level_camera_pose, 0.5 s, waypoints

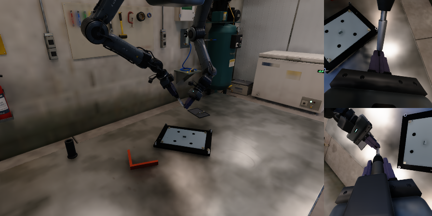R 68 378 1105, 51 83 24, -3 30 -95, 32. L 151 494 1142, -60 73 -31, -38 8 92, 5. Base. Camera 608, 0 40 92, 100 1 0
R517594526551583524497530405032 L538623536440573469462508592005 B500500500

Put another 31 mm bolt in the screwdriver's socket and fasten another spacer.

R517595526551583524449551431022 L537623536439573470457500590000
